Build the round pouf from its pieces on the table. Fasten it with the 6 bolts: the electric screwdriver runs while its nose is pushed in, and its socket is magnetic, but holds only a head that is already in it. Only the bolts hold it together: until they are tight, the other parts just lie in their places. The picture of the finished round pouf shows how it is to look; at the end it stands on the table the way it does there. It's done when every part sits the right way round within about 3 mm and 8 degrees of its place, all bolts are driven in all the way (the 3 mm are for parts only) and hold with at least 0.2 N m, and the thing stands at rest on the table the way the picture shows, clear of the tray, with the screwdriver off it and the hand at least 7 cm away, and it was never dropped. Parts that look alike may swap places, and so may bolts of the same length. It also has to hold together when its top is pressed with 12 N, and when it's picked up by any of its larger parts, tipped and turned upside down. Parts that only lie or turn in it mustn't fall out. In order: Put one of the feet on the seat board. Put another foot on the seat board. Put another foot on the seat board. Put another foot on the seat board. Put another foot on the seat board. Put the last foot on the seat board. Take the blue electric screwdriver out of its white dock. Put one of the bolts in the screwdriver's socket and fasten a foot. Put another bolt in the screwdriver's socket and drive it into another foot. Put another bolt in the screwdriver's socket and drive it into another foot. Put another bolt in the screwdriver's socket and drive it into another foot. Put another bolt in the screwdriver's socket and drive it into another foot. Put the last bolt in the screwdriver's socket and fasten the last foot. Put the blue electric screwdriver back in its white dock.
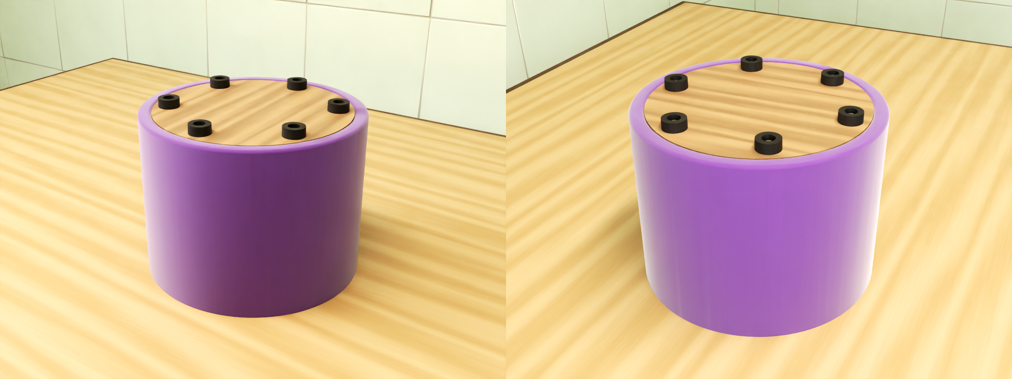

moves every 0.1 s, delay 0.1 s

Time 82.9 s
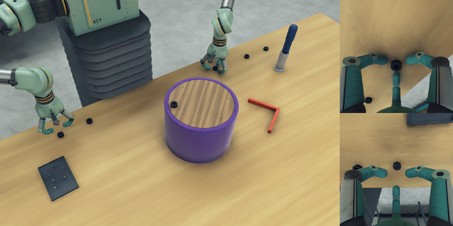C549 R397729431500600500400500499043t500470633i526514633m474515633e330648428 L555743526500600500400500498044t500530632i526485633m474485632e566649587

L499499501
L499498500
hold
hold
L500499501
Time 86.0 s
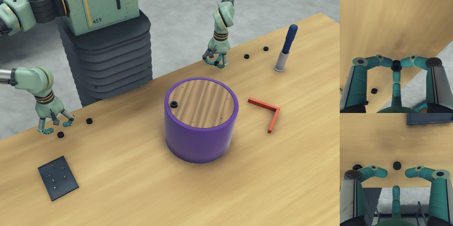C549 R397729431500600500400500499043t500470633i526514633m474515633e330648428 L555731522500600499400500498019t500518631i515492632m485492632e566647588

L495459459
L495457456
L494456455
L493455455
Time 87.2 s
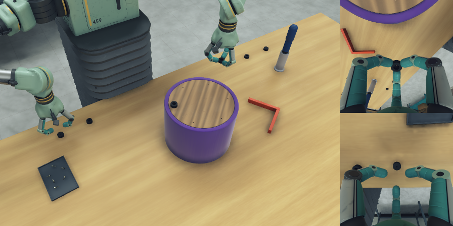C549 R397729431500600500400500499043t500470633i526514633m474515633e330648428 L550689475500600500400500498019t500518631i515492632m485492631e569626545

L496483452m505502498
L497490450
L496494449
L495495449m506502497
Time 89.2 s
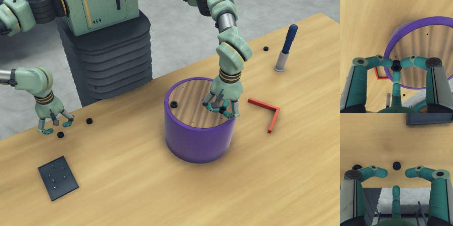C549 R397729430500600500400500499043t500470633i526514633m474515633e330648428 L544687412500600500400500498019t500518631i515492632m484492632e534628483

hold
Lm506502496
hold
hold
hold
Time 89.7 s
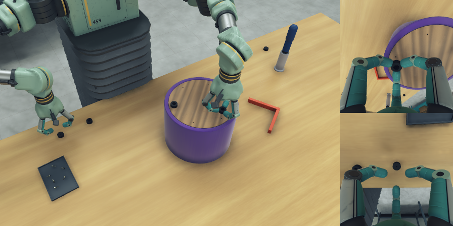C549 R397729430500600500400500499043t500470633i526514633m474515633e330648428 L543687412500600500400500498019t500518631i515492632m485492631e534628483

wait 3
Lm505502497
L500500503
L500503503
L500508502
L501513502
L501516501
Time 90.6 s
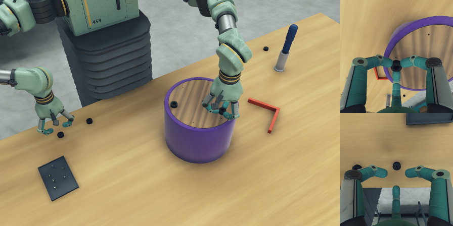C549 R397729430500600500400500499043t500470633i526514633m474515633e330648428 L544688412500600500400500498019t500518631i515492632m485492631e534628483

L501515502
L500512502
L500508503
L500505502
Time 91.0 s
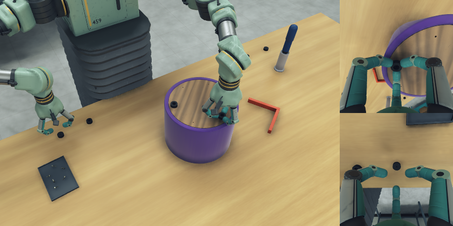C549 R397729430500600500400500499043t500470633i526514633m474515633e330648428 L544694412500600500400500498019t500518631i515492632m485492631e535632483

L500503502
L500501502
L500500503
hold
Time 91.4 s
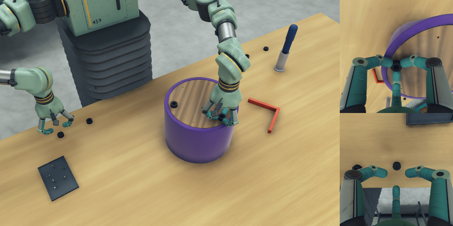C549 R397729430500600500400500499043t500470633i526514633m474515633e330648428 L544695412500600500400500498019t500518631i515492632m485492631e535633483

hold
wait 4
L500500502
L500501502i494503496
hold
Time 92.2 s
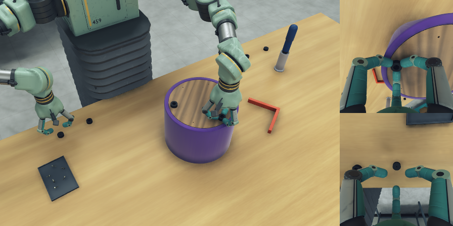C549 R397729430500600500400500499043t500470633i526514633m474515633e330648428 L544695412500600500400500498019t500518631i515492632m485492631e535633483

Lm505502498
Li494502497
hold
hold
hold
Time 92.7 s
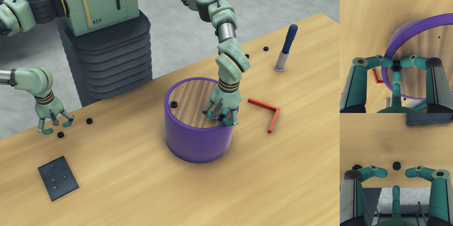C549 R397729430500600500400500499043t500470633i526514633m474515633e330648428 L544696412500600500400500498019t500518631i515492631m484491632e535633483

Lt500498499i496501498m504502498
Lt500499500i499500500m501500500
Lt500501500i501500500m499499500
Lt500503500i502499500m498499500
Lt500504500i503498500m497498500
Lt500505500i505497500m495497500
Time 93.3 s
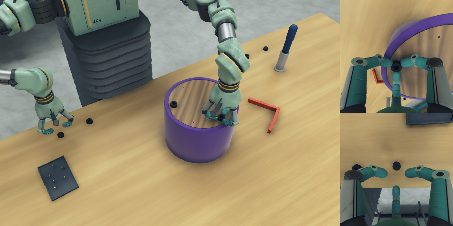C549 R397729430500600500400500499043t500470633i526514633m474515633e330648428 L544696412500600500400500498022t500519632i516492631m483491632e535633483

Lt500509502i510494501m491494501
Lt500509502i510493501m491494501
Lt500508502i509494502m492495501
Lt500508502
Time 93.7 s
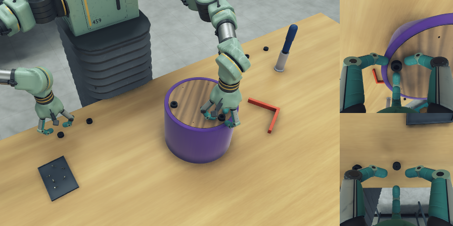C549 R397729430500600500400500499043t500470633i526514633m474515633e330648428 L544696412500600500400500498042t500528632i525486632m475485632e535633483

Lt500504502i500500501m501500500
Lt500499500i495503499m506503498
Lt500496499i492504497m509505497
Lt500496499
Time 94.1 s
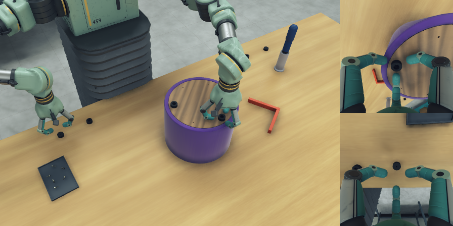C549 R397729430500600500400500499043t500470633i526514633m474515633e330648428 L544695412500600500400500498043t500531633i525486632m476486631e535633483

Lt500496499i495503499m505503499
Lt500500501i504498503m495498503
Lm494497503
L500499503t500502502i505497502
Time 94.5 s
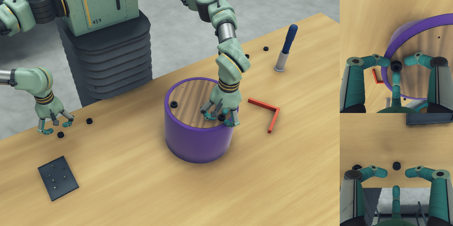C549 R397729430500600500400500499043t500470633i526514633m474515633e330648428 L544696412500600500400500498035t500528632i521488631m478488631e535633483

Li504498502
Lt500502501i504498502m498499501
Lm498499501
Lt500502501i503498502
Li503498502m498499501
Li503498502
hold
Li503498502
Lt500501500
Li504498502
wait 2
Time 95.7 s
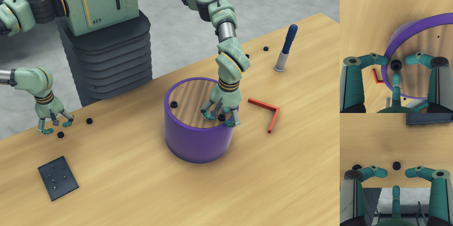C549 R397729430500600500400500499043t500470633i526514633m474515633e330648428 L544695412500600500400500498043t500530633i525485632m474485633e535633483

Lt500499500m499499501
hold
hold
Li503498502
hold
Lm500500501
hold
hold
hold
hold
hold
hold
hold
hold
hold
Lm500499500
hold
hold
Li502499503
Lm500501500
hold
hold
hold
Li503498502
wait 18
Li503499501
hold
hold
hold
Li503498502m500499500
hold
hold
hold
hold
hold
hold
hold
L500500502
R501502501 L500497502
R501507501 L500492502
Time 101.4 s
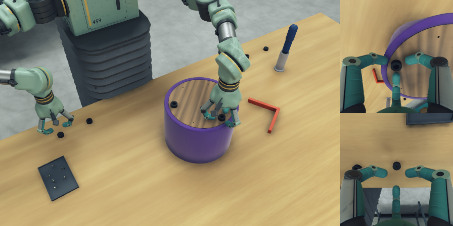C549 R397729430500600500400500499043t500470633i526514633m474515633e330648428 L544695412500600499400500498042t500529633i525485632m475485632e535633483

R500514501 L500483503
R500519501 L501476505i499500500
R500521501 L503472512i498501499
R501519500 L505473522
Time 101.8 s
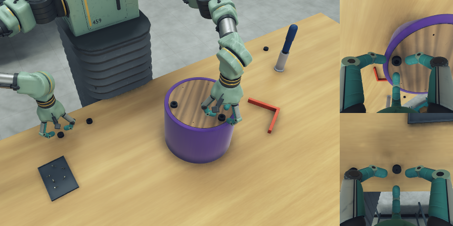C549 R397735430500600500400500499043t500470633i526514633m474515633e331650427 L544690412500600500400500498044t500529633i527484634m475485632e535630483

R501516500 L509478534i498501499
R501513501 L511483545
R500510501 L513486552
R500507502 L514487555
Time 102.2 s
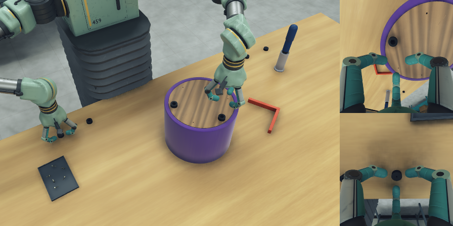C549 R397741430500600500400500499043t500470633i526514633m474515633e333653426 L548683424500600499400500498043t500529633i525485633m475485632e544623493

R500504501 L515489555
L516491555
R499500500 L516491556
Rt500505500i496498500m504498500 L517491557
